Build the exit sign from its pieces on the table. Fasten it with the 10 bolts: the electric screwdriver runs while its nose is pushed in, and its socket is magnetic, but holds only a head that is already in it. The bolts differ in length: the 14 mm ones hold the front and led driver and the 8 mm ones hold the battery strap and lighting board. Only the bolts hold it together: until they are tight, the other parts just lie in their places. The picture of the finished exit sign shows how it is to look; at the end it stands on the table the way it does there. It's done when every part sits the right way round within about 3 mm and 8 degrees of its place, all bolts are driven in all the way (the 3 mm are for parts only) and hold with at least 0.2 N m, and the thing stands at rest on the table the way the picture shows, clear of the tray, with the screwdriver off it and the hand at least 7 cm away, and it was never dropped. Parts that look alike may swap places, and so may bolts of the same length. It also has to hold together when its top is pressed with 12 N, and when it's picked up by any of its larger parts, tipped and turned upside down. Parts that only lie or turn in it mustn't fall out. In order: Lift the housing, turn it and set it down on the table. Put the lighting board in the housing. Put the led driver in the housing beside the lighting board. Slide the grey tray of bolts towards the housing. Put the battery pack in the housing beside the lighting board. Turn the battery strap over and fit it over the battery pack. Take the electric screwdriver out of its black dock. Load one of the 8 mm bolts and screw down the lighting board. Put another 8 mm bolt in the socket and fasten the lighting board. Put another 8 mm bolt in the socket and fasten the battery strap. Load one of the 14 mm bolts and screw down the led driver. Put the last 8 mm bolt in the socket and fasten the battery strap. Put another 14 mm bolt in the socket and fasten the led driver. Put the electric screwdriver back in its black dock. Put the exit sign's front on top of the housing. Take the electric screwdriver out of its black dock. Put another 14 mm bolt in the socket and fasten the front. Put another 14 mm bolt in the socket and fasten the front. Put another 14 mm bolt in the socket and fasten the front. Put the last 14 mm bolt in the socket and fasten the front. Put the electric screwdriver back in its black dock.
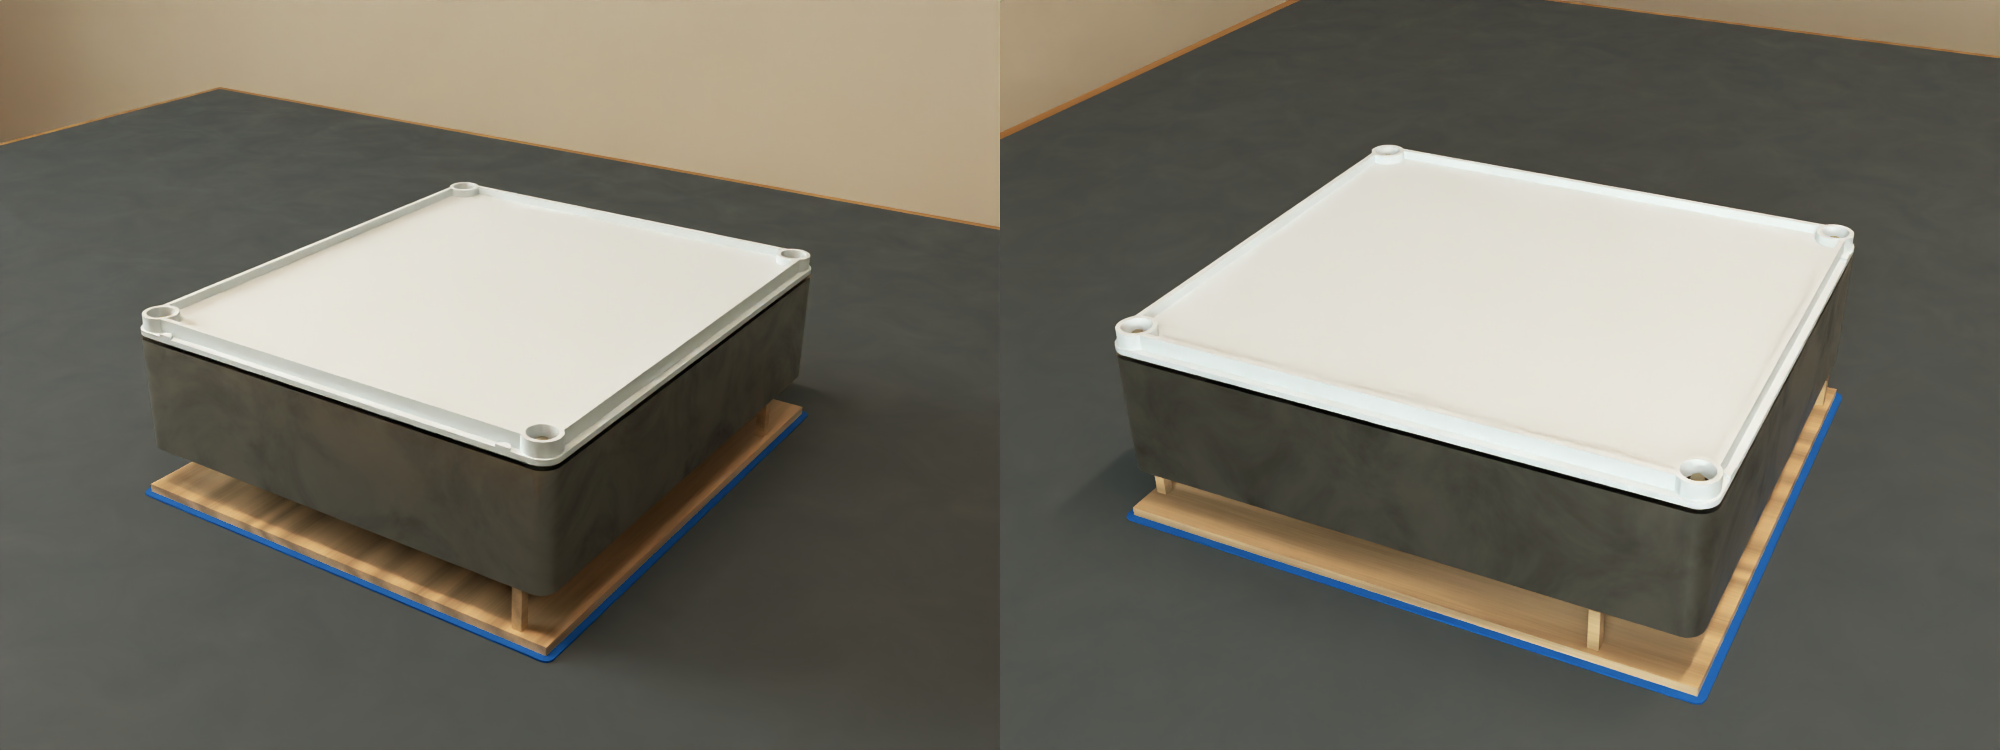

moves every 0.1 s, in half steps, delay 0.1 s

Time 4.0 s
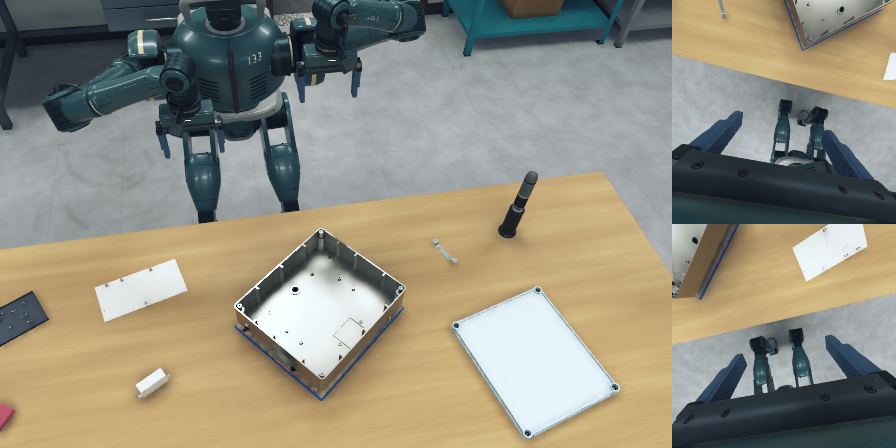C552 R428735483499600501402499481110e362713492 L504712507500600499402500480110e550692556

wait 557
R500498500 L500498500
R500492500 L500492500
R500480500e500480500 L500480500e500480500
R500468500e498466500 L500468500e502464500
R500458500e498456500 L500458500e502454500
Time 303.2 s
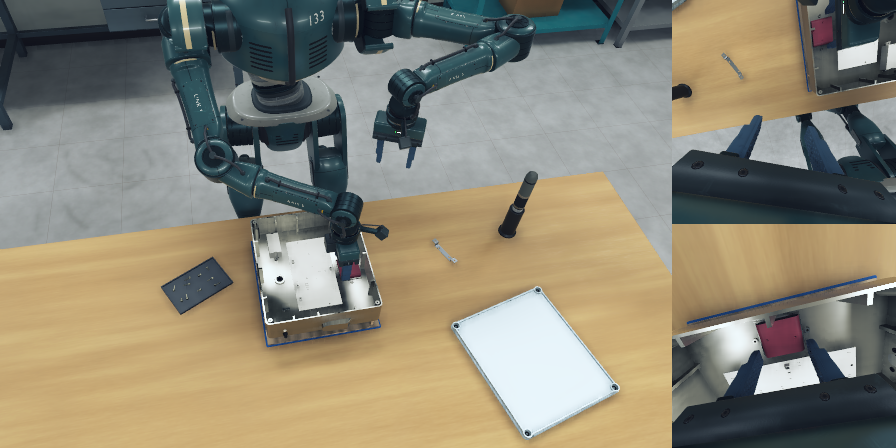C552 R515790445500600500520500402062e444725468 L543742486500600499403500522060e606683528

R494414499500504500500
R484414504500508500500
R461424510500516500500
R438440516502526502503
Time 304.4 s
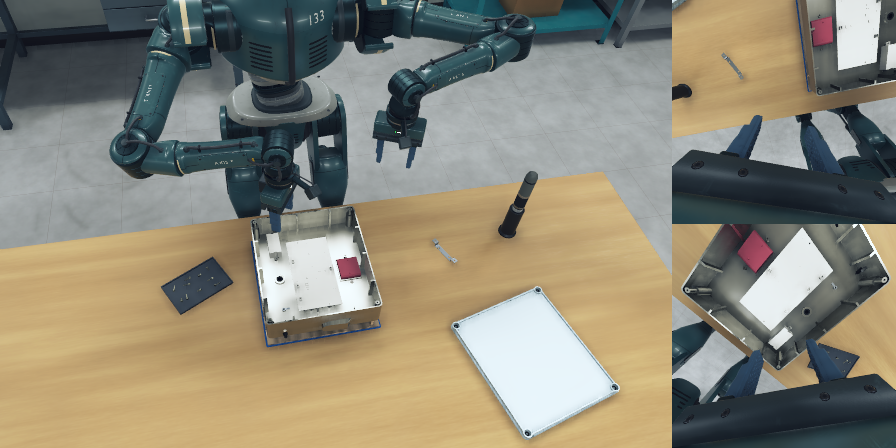C552 R477756454499600499464499407061e405714460 L543742486500600499403500522060e606683528

R410470522502538502500
R410470522502538502500e413464528
R412470522502540500500e411450532
R414470522502538500500
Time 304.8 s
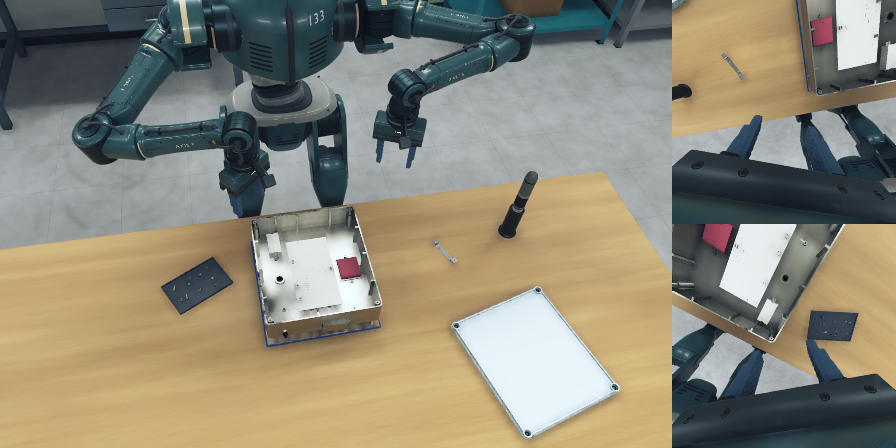C552 R457749458499600499439499420061e386709466 L543742486500600499403500522060e606683528

R420472521502534500500
R428472515500530502500
R449480513500522502500
R469488509502514500500
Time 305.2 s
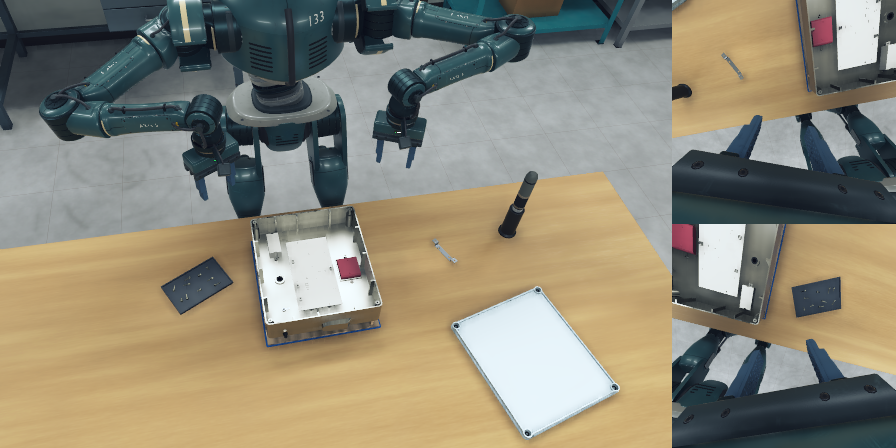C552 R443743462499600500424499436061e370702475 L543742486500600499403500522060e606683528

R487494505502508500500
hold
R500500500
hold
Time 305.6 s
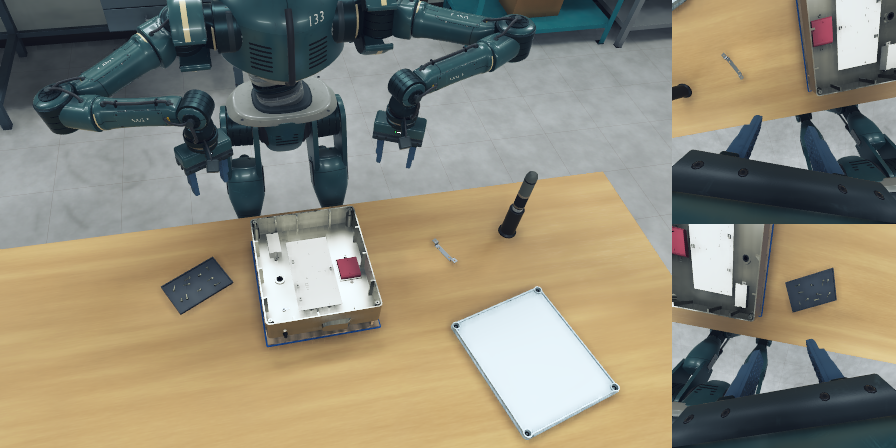C552 R438741463499600500419499441061e366700478 L543742486500600499403500522060e606683528

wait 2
L502502500500500500497
L508514497500494500500
L521532492500484500489
L535552487500474500500
L546566484500466500500
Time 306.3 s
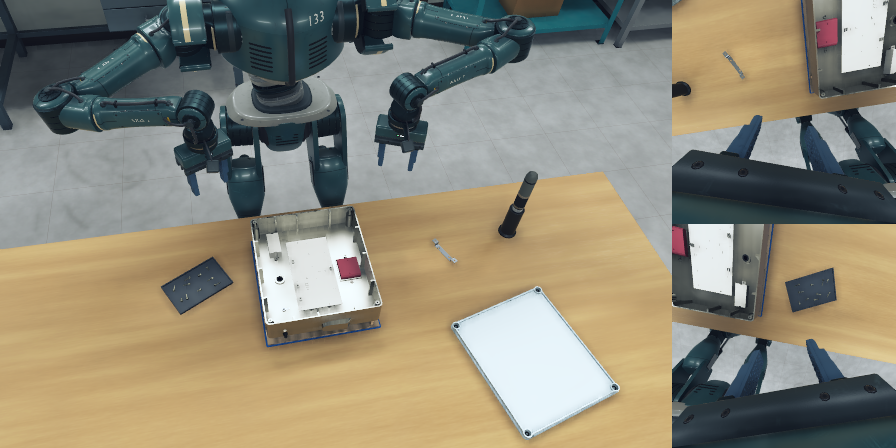C552 R438741463499600500419499441061e366700478 L545745485500600499402500517060e606684529

L552576481500462500489
L556582477498460500500
L560584478498458500500e503520514
L562584480498458500500
